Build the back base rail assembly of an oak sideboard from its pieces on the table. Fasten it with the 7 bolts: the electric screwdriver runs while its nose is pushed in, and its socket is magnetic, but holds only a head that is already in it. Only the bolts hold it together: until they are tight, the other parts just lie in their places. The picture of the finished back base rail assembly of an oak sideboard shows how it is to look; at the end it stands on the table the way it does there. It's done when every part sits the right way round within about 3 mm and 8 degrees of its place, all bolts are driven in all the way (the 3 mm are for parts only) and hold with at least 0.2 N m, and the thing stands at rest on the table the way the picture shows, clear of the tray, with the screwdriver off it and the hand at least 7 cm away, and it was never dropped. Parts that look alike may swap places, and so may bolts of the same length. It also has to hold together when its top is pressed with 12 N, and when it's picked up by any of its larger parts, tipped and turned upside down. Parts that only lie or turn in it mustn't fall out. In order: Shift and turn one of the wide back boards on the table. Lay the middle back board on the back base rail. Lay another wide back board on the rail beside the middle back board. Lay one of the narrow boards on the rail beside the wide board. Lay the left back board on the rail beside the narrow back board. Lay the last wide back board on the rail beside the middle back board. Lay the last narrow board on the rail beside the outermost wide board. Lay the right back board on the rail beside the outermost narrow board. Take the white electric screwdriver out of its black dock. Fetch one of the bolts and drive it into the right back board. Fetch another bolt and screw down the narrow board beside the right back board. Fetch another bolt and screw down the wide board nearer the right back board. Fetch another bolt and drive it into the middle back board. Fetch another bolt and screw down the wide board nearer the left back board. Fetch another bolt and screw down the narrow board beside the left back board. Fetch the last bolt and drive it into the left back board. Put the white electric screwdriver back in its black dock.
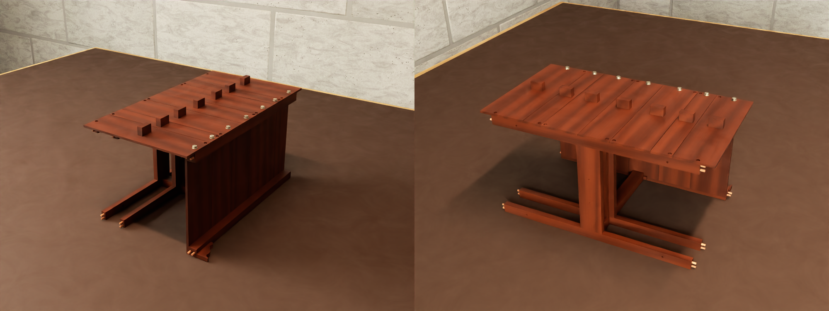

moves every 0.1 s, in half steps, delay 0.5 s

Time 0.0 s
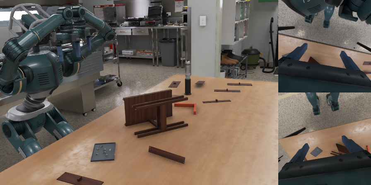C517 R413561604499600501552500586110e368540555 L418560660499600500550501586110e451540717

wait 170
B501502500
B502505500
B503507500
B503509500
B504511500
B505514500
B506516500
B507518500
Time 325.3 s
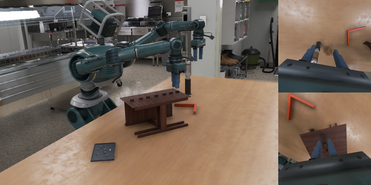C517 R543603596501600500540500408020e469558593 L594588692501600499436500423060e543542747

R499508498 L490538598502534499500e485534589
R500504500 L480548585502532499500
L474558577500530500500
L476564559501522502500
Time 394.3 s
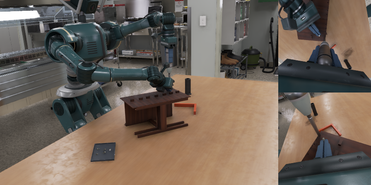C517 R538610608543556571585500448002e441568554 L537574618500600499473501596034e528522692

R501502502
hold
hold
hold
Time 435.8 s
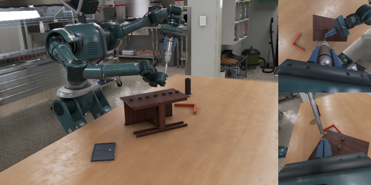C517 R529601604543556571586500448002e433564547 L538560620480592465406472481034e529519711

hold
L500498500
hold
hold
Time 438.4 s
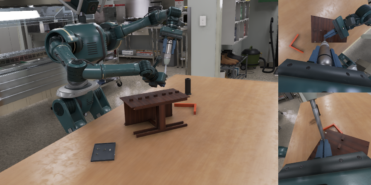C517 R529602604543556571586500448002e433564547 L536562617480592465405473483034e530520709

L497502499480594466500
L499500498479594464500
L499500498482574473500
L500500500491538487500
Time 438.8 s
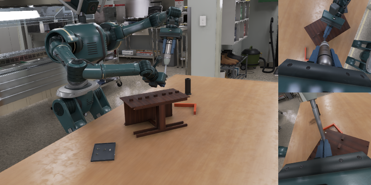C517 R529602604543556571586500448001e433564547 L536562617479592466411497545034e531524709

hold
hold
hold
hold
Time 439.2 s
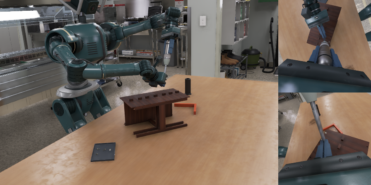C517 R529601604543556571586499448001e433564547 L536563618480592466462524589034e531527708

hold
hold
hold
hold
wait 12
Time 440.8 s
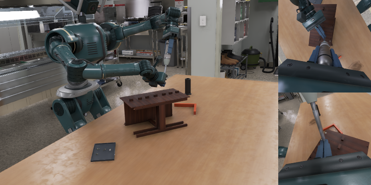C517 R529601604543556571586500448001e433564547 L536563618479592466471527592034e532528708

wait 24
R498500501500500500516
hold
R500500500 L497498499
hold
R498498497
R495492489
R486482476498500501500
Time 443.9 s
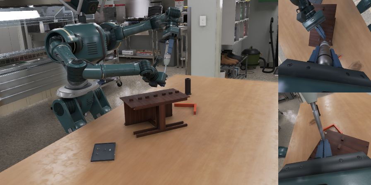C517 R529601604543556571586500448001e433564547 L536563618479592466471527592034e532528708

R467472457497500502500
R449468438493502507500 L497498499502500499500
R434476426486502514500e442456471 L491498497507500496500
R429488422481502518494 L476498489515500490500
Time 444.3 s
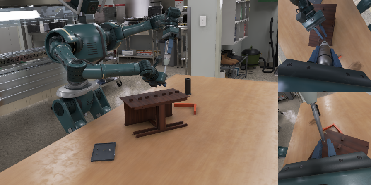C517 R529601604543556571586500448017e432564547 L535563618479592466471527592034e532528708

R427498414477504520500 L459498482523500485500
R424504411476504521500 L442500474531500482500
R419510414477504520500 L437506474534498480500
R417516418476504518500 L448510479530498480500
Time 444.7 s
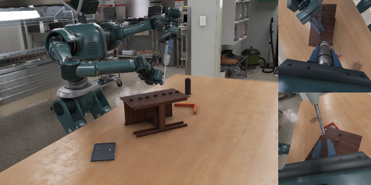C517 R522596595542559569585500448017e425560543 L535563618480592467471527592034e532528708

R417520418476504518500 L468514488520500487500
R419524417479504519500e445482496 L487516494510500493500
R423528419478506517500 L496516498
R422530422478506517500 L497512499
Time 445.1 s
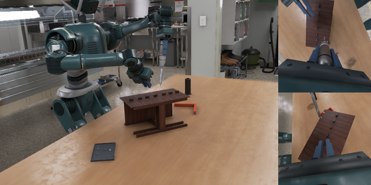C517 R509595579536573559584503445011e413552538 L529563615487597479472517595034e529521697

R419538421478504517500
R423546424478504517500
R425554430476506518500
R431562435475506517500
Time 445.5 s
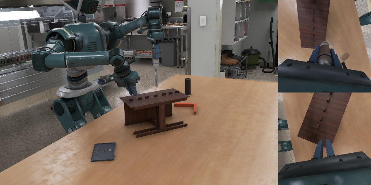C517 R489599558526587542581504442011e400548536 L520567611500600499473501596034e524518686

R439574437475506517500
R449584445477506515500
R458592458482504512500
R472588475488502508500e512514499
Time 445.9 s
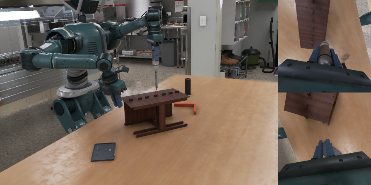C517 R472607541516595526578503438011e390547537 L519569611500600499473501596034e524518686

R486578486492502506500
R496562493
R500540500
R500522500
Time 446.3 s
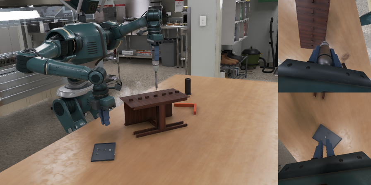C517 R459623527505600508575501434011e385550537 L519569611500600499473501596034e524518686

hold
hold
R500498500
hold
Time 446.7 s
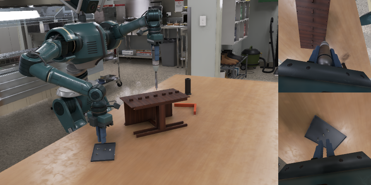C517 R455640523501600501574500433011e388553537 L519569611500600499473501596034e524518686

hold
hold
hold
hold
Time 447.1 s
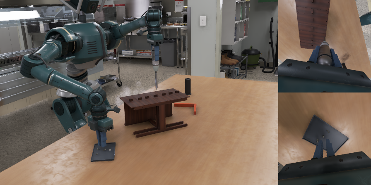C517 R455643523501600501574500433011e389554537 L519569611500600499473501596034e524518686

hold
hold
hold
hold
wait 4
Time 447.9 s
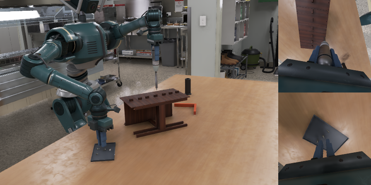C517 R455643523501600501574500433011e389554537 L519569611500600499473501596034e524518686

hold
hold
hold
hold
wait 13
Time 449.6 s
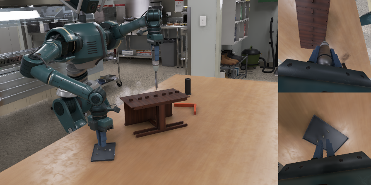C517 R455643523501600501574500433011e389554537 L519569611500600499473501596034e524518686

hold
hold
hold
hold
hold
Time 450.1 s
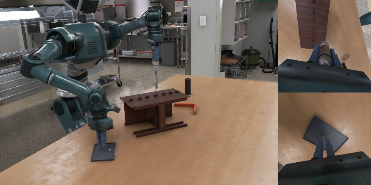C517 R455643523501600501574500433011e389554537 L519569611500600499473501596034e524518686

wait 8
R500504500
R498512501500498500500 L500500500
R497520502 L500504500
R497526502 L500506500
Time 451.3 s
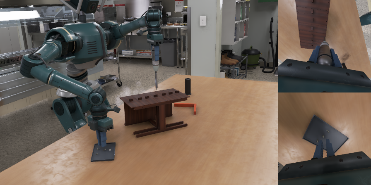C517 R455643523501600501574500433011e389554537 L519569611500600499473501596034e524518686

R498528501 L501504502
R498520501 L501502502
R500512500499498498489 L503502501
hold
R500502500500500500500 L500500500
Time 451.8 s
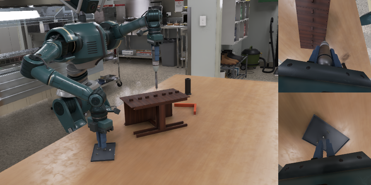C517 R455644523501600501574500433011e390555537 L519569611500600499473501596034e524518686

R500500500 L499500498
hold
L500502500
L498504501
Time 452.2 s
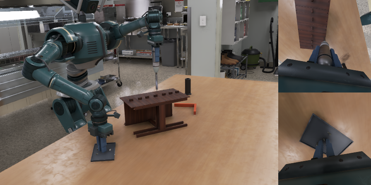C517 R455650523501600501575500434007e391557538 L520570611500600499473501596034e525519686

hold
hold
hold
hold
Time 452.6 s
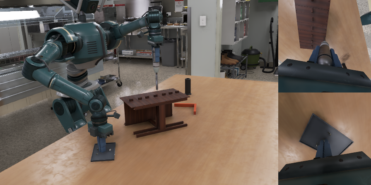C517 R455650523501600501575500434002e391557538 L520571611500600499473501596034e525519685

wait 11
L500502500
L500500500
L500498500
L500496500
L500494500
hold
L500498500
L498500501
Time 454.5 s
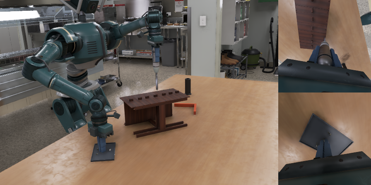C517 R455650523501600501575500434002e391557538 L520571611500600499473501596034e525519686

L498502501
hold
L501502502
hold
L498500501
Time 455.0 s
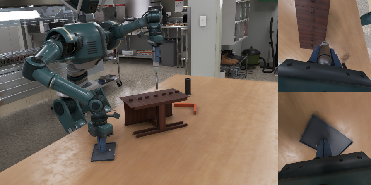C517 R455650523501600501575500434002e391557538 L520570611500600499473501596034e525519686

hold
hold
L500498500
hold
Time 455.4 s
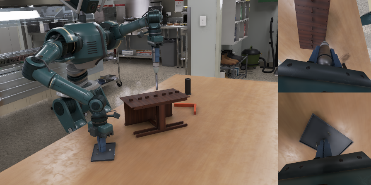C517 R455650523501600501575500434002e391557538 L520571611500600499473501596034e525519686

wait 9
R500490500
R502476499
R503452501 L500498500
R502430503502500499500
R507410507503500498500 L498502501
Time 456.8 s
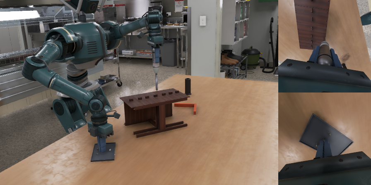C517 R455650523501600501575500434002e391557538 L520571611500600499473501596034e525519686

R514398514506498498500 L498508504
R523400523509498496500 L499512503
R530408531513498491500 L500512500
R541418545517496489500 L500512500
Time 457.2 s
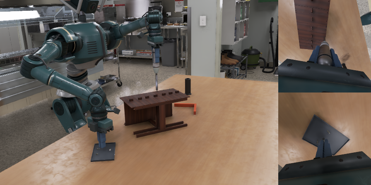C517 R455642524502600501575499434002e389555537 L520571611500600499473501596034e525519686

R549424556521494488500e517482496 L500510500
R557436565523494487500
R563446571523496485500 L500510500
R567458576523496485500
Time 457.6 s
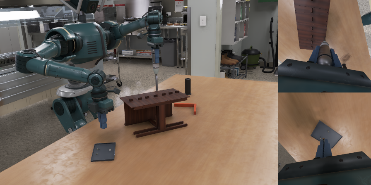C517 R459621528505600506576500434002e385550537 L519572611500600498473502596034e525520686

R570466576521496484500
R573476579521496484500e546500496
R576484582521496484500 Le496502501
R575492580521496484500 L500510500
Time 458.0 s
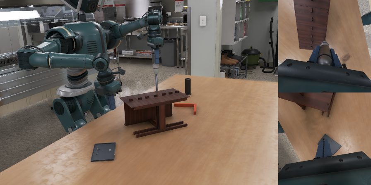C517 R470606541513597522578503438002e388546537 L519573611500600499473501596034e525520686

R573498581522494483500
R571502582522496483500
R571504585522496483500e550520507
R571508585523496480500
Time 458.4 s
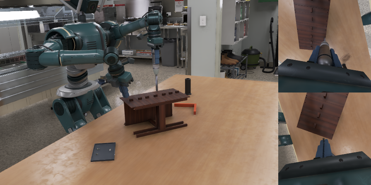C517 R485599558523590537581504441002e396546536 L519573611500600499473501596034e525520686

R571514585524496479500
R565520577524496479500
R558524570524496479500 L498510501
R542528549518498483500
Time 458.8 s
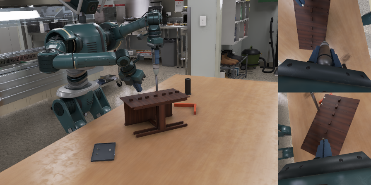C517 R500598576532579552583504444002e408550537 L519573611500600499473501596034e525520686

R526528528509500492500
R513524513505500497500
R505520504 L500510500
R500514500
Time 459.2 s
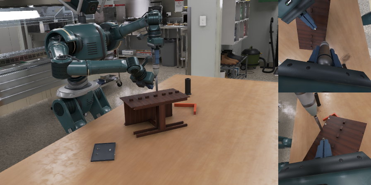C517 R515601595540563566585501448002e419558540 L519573611500600499473501596034e525520686

R500510500
R500512500 L500508500
R501512502
R501510502
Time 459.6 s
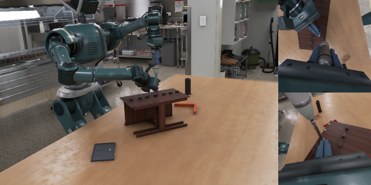C517 R520607601543556571586500449002e424566544 L519573611500600499473501596034e525520686

R500508500
hold
R499508498 L502510499
R499508498498500501500
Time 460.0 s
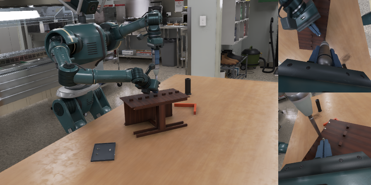C517 R520609601543556571586500448002e424567544 L519573611500600499473501596034e525520686

hold
hold
hold
hold
